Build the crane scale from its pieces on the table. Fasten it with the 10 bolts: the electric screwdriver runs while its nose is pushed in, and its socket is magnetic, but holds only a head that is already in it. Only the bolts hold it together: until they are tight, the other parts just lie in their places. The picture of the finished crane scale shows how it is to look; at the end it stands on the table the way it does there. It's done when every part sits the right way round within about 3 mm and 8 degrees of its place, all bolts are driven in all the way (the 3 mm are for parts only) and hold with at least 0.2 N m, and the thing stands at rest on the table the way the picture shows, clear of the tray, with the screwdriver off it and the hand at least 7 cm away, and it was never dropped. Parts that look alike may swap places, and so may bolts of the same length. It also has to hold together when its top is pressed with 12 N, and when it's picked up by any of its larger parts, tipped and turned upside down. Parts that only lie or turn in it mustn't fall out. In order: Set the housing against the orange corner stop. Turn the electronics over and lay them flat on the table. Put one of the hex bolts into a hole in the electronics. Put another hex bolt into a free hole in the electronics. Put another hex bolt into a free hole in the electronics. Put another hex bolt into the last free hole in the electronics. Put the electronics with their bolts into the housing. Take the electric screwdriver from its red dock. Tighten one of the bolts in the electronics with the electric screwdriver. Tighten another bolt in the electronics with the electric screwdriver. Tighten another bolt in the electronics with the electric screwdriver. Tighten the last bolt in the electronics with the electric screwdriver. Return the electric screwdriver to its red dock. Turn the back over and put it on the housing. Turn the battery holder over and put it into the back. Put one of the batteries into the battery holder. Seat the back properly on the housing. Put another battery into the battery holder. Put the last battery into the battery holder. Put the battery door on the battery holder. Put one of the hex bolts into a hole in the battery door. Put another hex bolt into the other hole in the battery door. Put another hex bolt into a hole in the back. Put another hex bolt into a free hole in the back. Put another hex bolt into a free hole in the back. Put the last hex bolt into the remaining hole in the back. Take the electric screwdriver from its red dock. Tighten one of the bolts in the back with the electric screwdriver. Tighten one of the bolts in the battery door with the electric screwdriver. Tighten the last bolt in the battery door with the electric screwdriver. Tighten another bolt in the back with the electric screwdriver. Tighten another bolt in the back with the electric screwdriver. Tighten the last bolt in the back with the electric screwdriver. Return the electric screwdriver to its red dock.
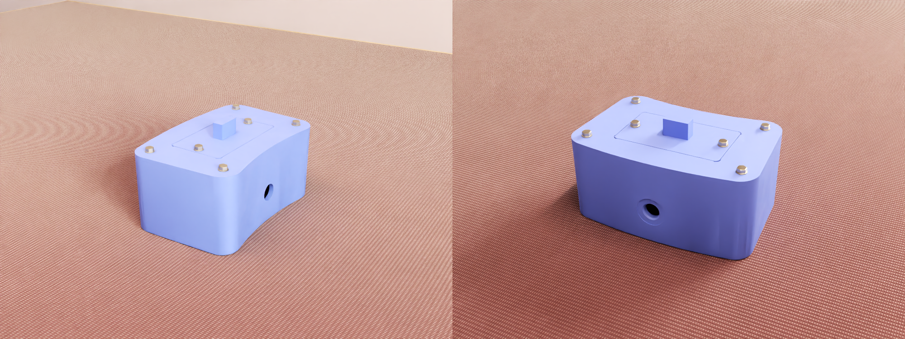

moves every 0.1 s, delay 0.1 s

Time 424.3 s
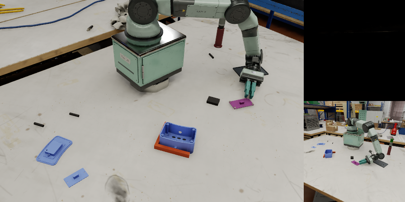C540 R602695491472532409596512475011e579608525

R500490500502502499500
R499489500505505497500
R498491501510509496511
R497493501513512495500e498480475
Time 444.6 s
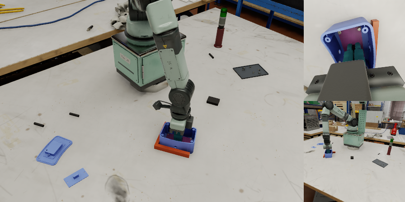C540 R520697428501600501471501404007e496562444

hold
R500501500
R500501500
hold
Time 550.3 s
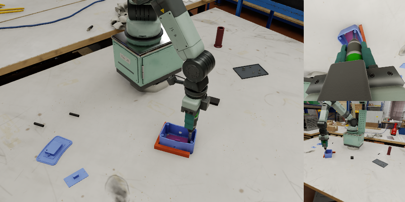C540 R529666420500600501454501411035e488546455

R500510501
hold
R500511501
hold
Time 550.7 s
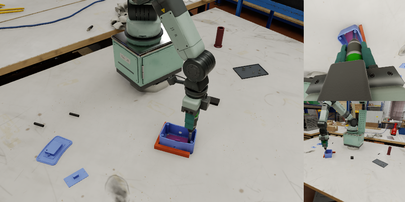C540 R529666420500600501454501411035e489546455

hold
hold
R499511500
hold
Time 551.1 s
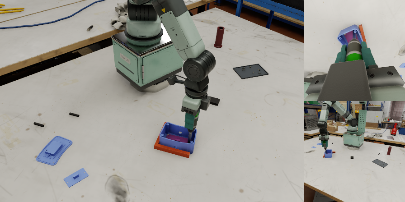C540 R529666420500600501454500411035e489546455

hold
hold
hold
hold
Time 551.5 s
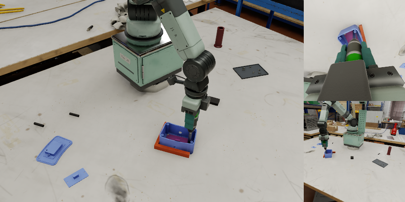C540 R529666420500600501454501411035e489546455

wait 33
R499510501499500499500
R498508502498500498500
R495506504497500495500
R489506506495500489500
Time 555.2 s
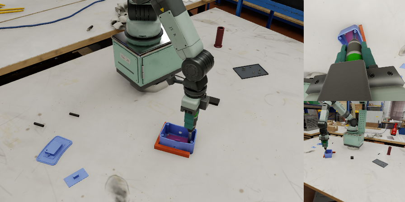C540 R528666421501600500454500411035e488545455

R483507509493500484500
R482509510491500482500
R483510511491500483500
R482511510492500483500
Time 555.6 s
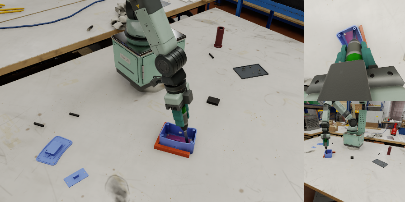C540 R521667424524596488454501411035e476542460

R482510510493500484500
R485505508495500488500
R489500506497500493500
R492498504499500497500
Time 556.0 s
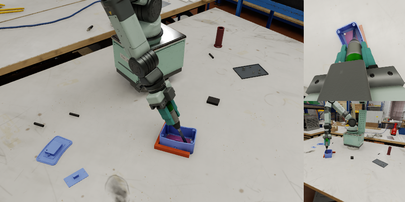C540 R514669428545587479454502411035e459545462

R495494502
R495489502500500499500
R495482503
R494471505
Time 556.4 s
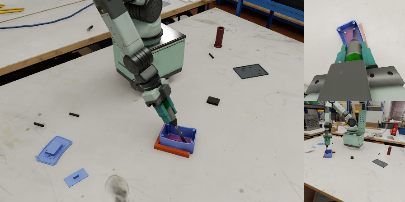C540 R512666429546586478454502411035e452545465

R496462507
R504455508500500501500
R515456512501500502500
R526463519502500504500
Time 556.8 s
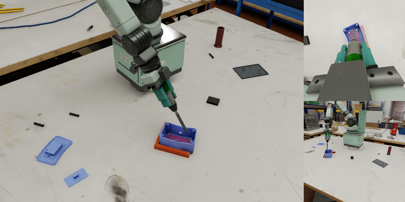C540 R512649432545587478454502411035e442540479

R532471526503500505500e532472518
R535477531503500506500
R534482533503500507500
R536486535503499507500e539480514
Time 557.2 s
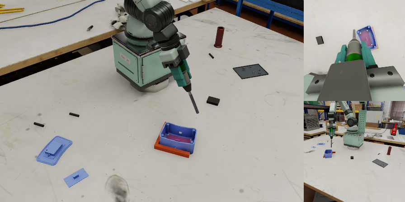C540 R525638443538591482454501411035e455528488

R537489536504500507500
R537492539504500506500
R535495541503500506500
R533496540503499507500
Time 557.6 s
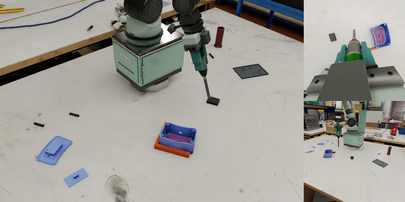C540 R541634460528595487454501411035e473520495

R531495539504500507500
R530493541504500506500
R529493543504500506500
R528495543504500507500e524501497
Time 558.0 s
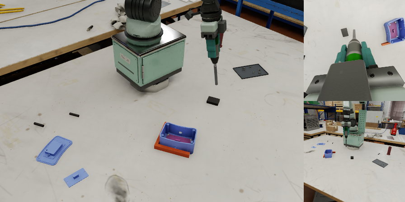C540 R554631477518598491454500411035e487517501

R529497544504500507500
R528498544503500507500
R527498545503499506500
R526499546503498506500
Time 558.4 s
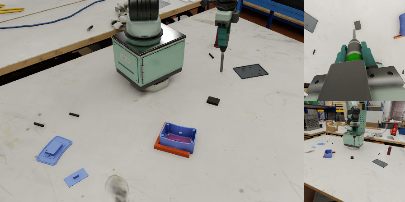C540 R566630496507600496454500411035e498518499

R525500548503498505500
R525500550503497503500e536512492
R524500549502496502500
R523500548501495501500
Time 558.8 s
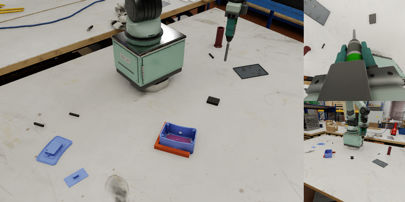C540 R576630516500600500457500410035e512523495

R523500548500495500500
R522499549500495499500
R520499549500496499500e532512513
R518498549500496499500
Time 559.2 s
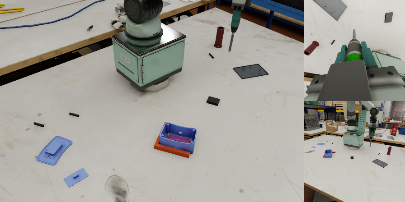C540 R586631538500600500464500407035e527527499

R516498549501496500500
R513499551501495500500
R510501552500495500500
R508500553500495500500
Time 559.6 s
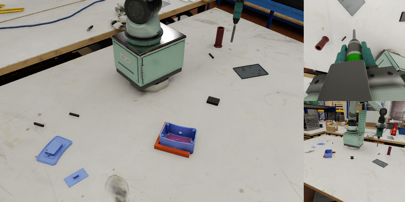C540 R592631559500600500470500405035e540533507

R505499553500495499500
R503500553500496499500e521515529
R502500554500496500500
R501499553501496500500
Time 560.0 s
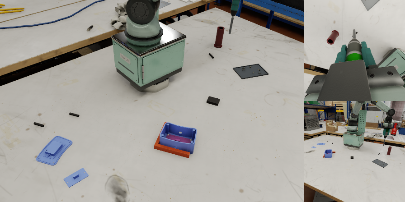C540 R594631581500600499476499403035e549538519

R499498552501495500500
R496501553500496500500
R493507550500497500500
R493517539
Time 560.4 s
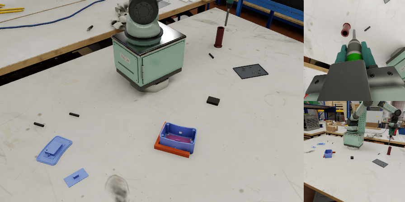C540 R593632604499600499482499402035e556545534

R495528527
R498541513e513522513
R499548504
R498549500
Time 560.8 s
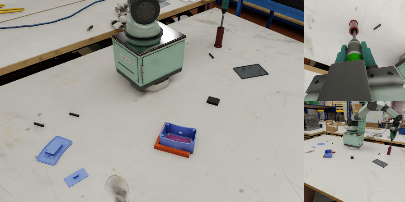C540 R591646614500600499483499401035e560554545

R497543499
R499534500
R500522501
R501515500e505510501
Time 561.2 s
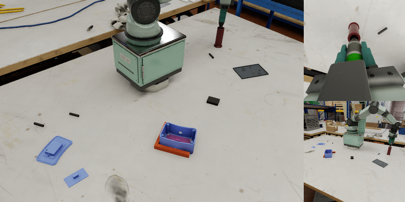C540 R590663614500600500483499401035e564562549

R500510500500499499515
R500505500
hold
hold
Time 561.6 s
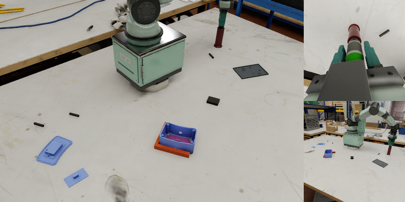C540 R591667614501600499484500401050e565565549

hold
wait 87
R500496500
R500489500
R500476500
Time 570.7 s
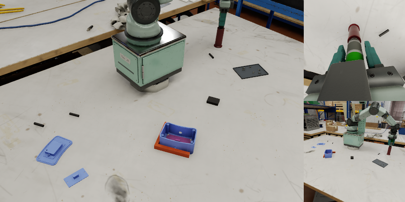C540 R591665614500600499484500401050e565564549

R501464501
R502455499
R502449497e489478487
R507454485500501500500
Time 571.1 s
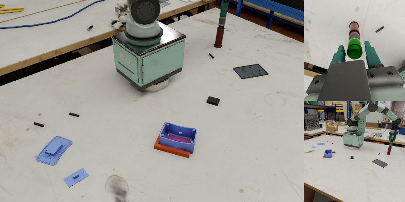C540 R591649613501600500484500401050e562557547

R515465470500503500504
R519477457500505500500
R519484452500507500500
R516489450500510500500e493487467
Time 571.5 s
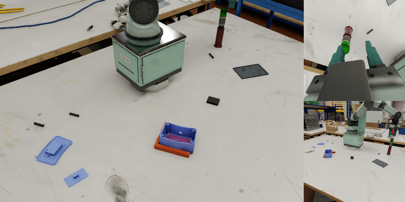C540 R597636600501600500479500402054e558548536

R515491448499512499500
R512493448499515499500
R509493450499517499500
R507494449499519499500
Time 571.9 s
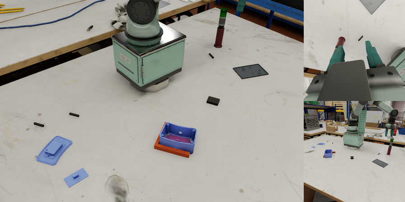C540 R603632578502600499460500408054e553542523

R505495452499519499500e485489477
R504497453499519499500
R501500456499519499500
R500499454499519499500
